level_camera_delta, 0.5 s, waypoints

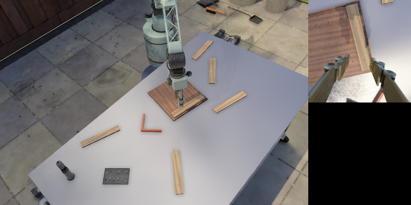R 24 1291 1041, 1 100 0, 22 0 -98, 64. Base. Camera 1404, -8 78 62, 99 10 0

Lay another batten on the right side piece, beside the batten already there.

R398501468500569501500 B500500500
